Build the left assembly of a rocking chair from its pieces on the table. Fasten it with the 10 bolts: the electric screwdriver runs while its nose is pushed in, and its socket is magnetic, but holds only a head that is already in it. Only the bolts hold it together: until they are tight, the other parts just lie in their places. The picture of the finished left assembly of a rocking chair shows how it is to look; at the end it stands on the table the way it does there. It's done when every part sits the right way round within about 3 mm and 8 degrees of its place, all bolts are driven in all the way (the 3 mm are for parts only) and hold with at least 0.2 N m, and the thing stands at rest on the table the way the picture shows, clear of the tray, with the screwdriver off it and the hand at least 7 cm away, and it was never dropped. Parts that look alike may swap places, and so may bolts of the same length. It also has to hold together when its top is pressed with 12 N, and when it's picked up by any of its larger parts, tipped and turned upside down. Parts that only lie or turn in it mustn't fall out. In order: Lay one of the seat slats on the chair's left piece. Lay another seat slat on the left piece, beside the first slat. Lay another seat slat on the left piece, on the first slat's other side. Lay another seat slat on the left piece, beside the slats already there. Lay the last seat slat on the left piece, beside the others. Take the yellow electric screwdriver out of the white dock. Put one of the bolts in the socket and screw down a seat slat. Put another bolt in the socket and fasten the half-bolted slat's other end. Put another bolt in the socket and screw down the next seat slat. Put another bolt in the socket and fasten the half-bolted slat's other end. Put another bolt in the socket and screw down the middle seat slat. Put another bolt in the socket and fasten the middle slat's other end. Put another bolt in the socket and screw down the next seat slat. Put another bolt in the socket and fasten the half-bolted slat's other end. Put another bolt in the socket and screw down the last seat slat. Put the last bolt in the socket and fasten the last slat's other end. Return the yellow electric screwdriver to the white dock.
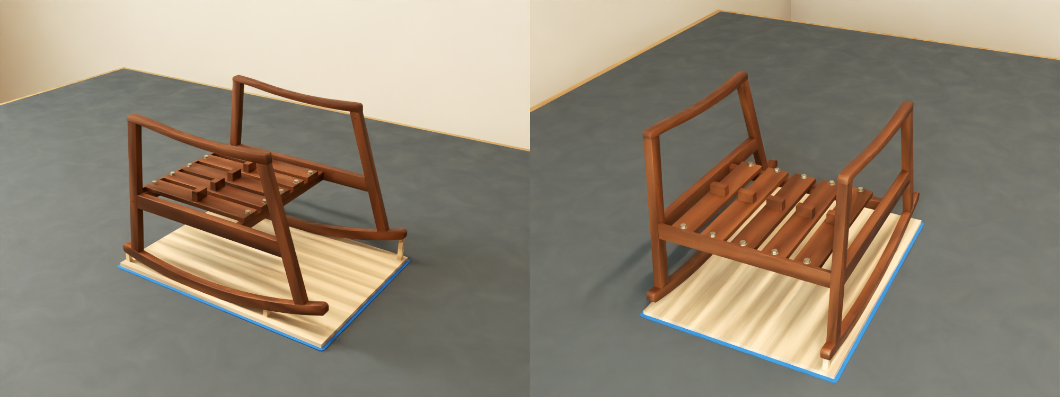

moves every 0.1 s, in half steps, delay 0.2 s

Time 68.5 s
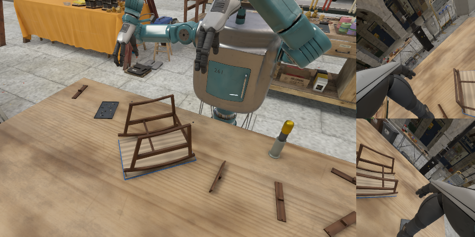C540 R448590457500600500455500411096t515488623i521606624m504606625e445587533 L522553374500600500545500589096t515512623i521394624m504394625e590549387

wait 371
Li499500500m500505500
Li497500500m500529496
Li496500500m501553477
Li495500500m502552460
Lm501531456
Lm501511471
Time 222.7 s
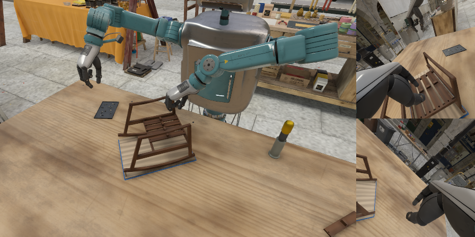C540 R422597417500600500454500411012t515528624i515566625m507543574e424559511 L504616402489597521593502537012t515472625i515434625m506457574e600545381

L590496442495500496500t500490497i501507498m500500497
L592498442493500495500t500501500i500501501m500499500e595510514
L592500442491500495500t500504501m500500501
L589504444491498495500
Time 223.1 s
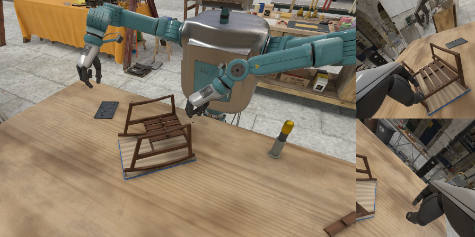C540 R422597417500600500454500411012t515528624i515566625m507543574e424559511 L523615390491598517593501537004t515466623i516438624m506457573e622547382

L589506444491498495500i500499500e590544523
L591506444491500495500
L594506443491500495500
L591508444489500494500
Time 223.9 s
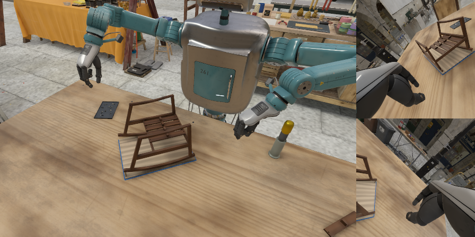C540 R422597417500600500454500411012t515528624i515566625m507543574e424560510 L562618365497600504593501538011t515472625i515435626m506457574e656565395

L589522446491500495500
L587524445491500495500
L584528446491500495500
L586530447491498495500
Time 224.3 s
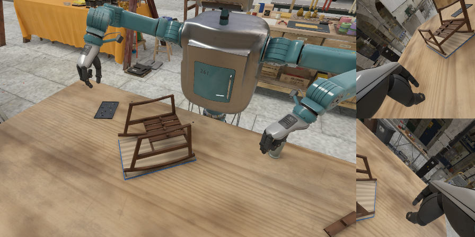C540 R422597417500600500454500411012t515528624i515566625m507543574e424560510 L581623354500600497592501538011t515472625i515435626m506457574e664574403

L590534448491498495500
L587536449493500495500
L585540449493500495500
L582542447
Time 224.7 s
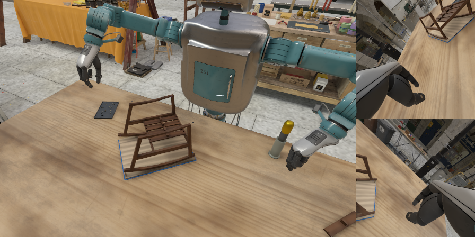C540 R422597417500600500454500411012t515528624i515566625m507543574e424560510 L600630342504600491592500539011t515472625i515435626m506457574e668578408

L577546448494500498500
L575548447494500498500
L577550448495498496500
L578552450495498496500
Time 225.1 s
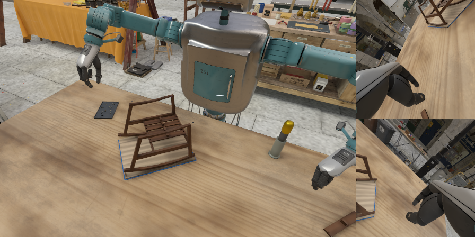C540 R422597417500600500454500411012t515528624i515566625m507543574e424560510 L617639331505599488592500539011t515472625i515435626m506457574e667578406

L577554454
L563550462496500499500
L545546470
L525538484
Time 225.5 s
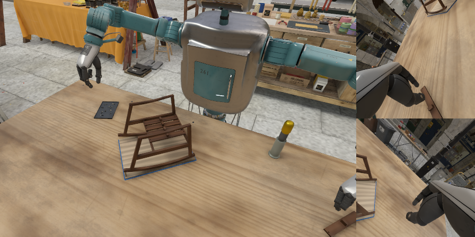C540 R422597417500600500454500411012t515528624i515566625m507543574e424560510 L633650321506599486592500540011t515472625i515435626m506457574e662579400

L510530495
L503518499
L500512500
hold
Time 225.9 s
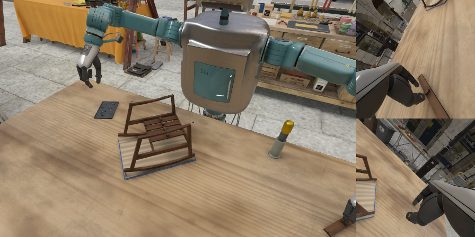C540 R422597417500600500454500411012t515528624i515566625m507543574e424560510 L638657318507599485592500540011t515472625i515435626m506457574e659581396

hold
Le502506505
hold
hold
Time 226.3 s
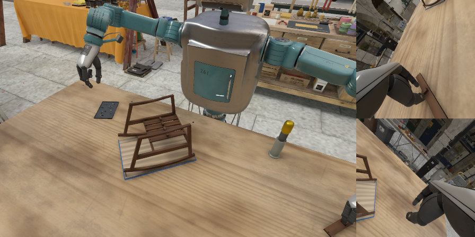C540 R422597417500600500454500411012t515528624i515566625m507543574e424560510 L637658318507599485592500540011t515472625i515435626m506457574e659582396

hold
hold
hold
hold
hold
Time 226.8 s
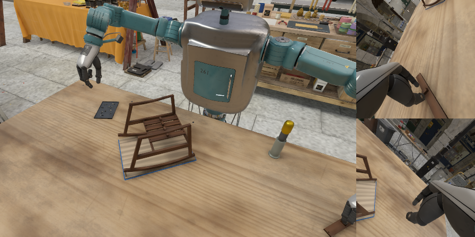C540 R422597417500600500454500411012t515528624i515566625m507543574e424560510 L637658318507599485592500540011t515472625i515435626m506457574e659582397

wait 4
L500502500
L499506502
L499508502
L500508500
L498508499
L498510499
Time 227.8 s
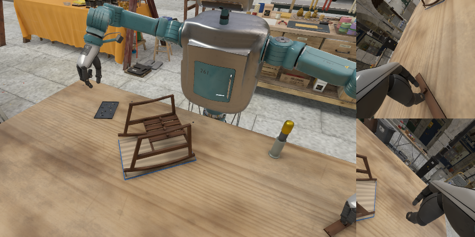C540 R422597417500600500454500411012t515528624i515566625m507543574e424560510 L637659318507599485592500540011t515472625i515435626m506457574e658583396

L500510500
L500508500
L500508500
L500510500
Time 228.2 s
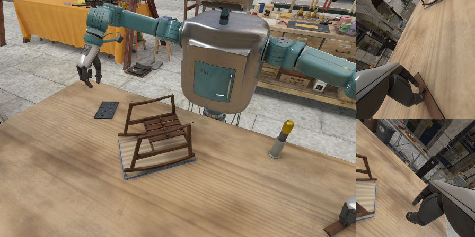C540 R422597417500600500454500411012t515528624i515566625m507543574e424560510 L637661318507599485592500540011t515472625i515435626m506457574e658583396

L500510500
L500508500
L500508500
L500506500
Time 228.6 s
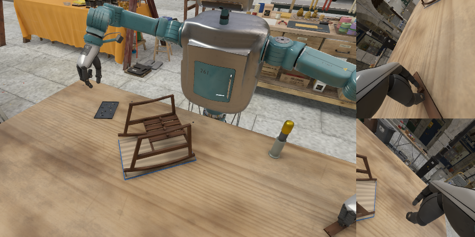C540 R422597417500600500454500411012t515528624i515566625m507543574e424560510 L637663318507599485592500540011t515472625i515435626m506457574e657584395

L500500500
hold
hold
hold
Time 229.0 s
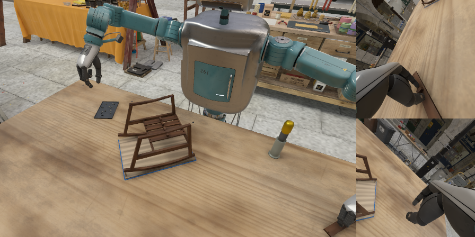C540 R422597417500600500454500411012t515528624i515566625m507543574e424560510 L637664318507599485592500540011t515472625i516435626m506457574e657584395

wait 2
Lt500495500i500504500
Lt500494500i500505500
Lt500494500i500506500
Lt500494500i501506500
Lt500495500i501506500
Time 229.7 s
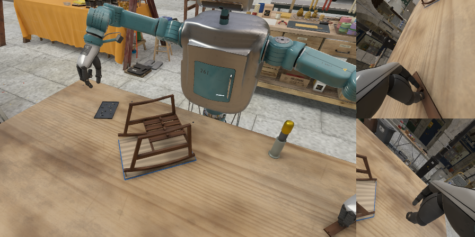C540 R422597417500600500454500411012t515528624i515566625m507543574e424560510 L637663318507599485592500540003t515467625i516439626m506457574e657584395

Lt500494500i501506500
Lt500500499i501507499
Lt500495498i500505498m500500499
Lt501493497i501506497m500500497
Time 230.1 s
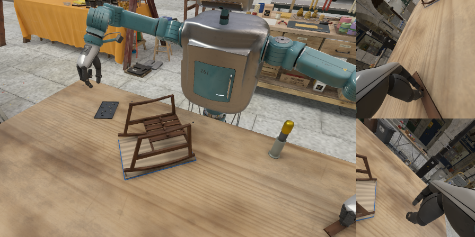C540 R422597417500600500454500411012t515528624i515566625m507543574e424560510 L637663318507599485592500540000t515464625i516444627m506457574e657584395

Lt501491498
Lm500500497
Lt500493498m500500497
Lm500500497
Lm500500497
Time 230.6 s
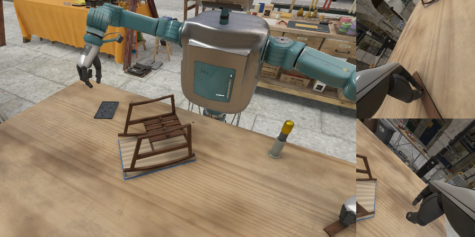C540 R422597417500600500454500411012t515528624i515566625m507543574e424560510 L637664318507599485592500540000t515463625i516444625m506456570e657584395

Lm500500497
hold
hold
hold
hold
hold
hold
hold
hold
hold
hold
hold
hold
hold
Lt501494498
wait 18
L498494499
L494478500
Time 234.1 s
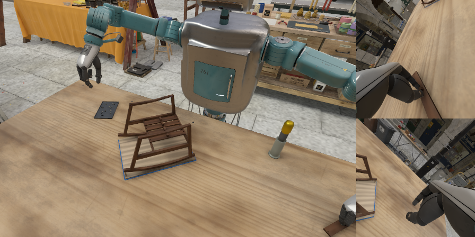C540 R422597417500600500454500411012t515528624i515566625m507543574e424560510 L637664318507599485592500540000t515463624i516444625m506456567e657584395

L482458502
L459442506
L439434509
L428428510500502500500
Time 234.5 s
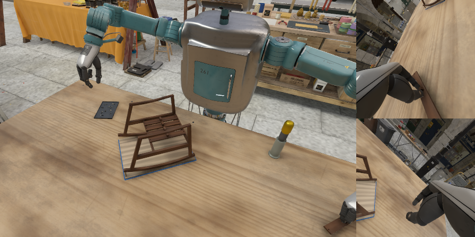C540 R422597417500600500454500411012t515528624i515566625m507543574e424560510 L633656318507599485592500540000t515463624i516444625m506456567e660581398

L422426509
L419426510
L419426512
L419426510
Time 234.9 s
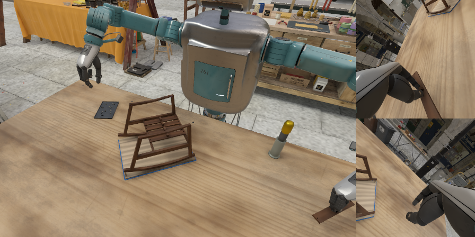C540 R422597417500600500454500411012t515528624i515566625m507543574e424560510 L617640320507599484592500539000t515463624i516444625m506456567e662577400

L418426508
L417430512e480472480
L415432515500502500500
L414436519
